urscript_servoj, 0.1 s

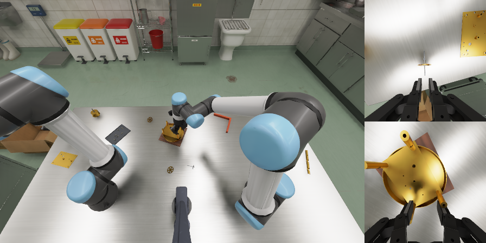R joints 36 19 110 128 90 -4, 422 7 79, 0 0 -100, 64 -77 0, 48. L joints -58 12 114 126 90 13, 438 778 104, 0 -2 -100, -95 32 0, 14. Camera -86 -1 856, 60 -1 -80, -2 -100 0
servoj([0.6257, 0.3329, 1.9120, 2.2387, 1.5697, -0.0643]) # right
rq_move(111) # right
servoj([-1.0209, 0.2119, 1.9953, 2.1921, 1.5668, 0.2285]) # left
rq_move(213) # left

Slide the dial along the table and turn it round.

servoj([0.6158, 0.3376, 1.9067, 2.2427, 1.5718, -0.2309]) # right
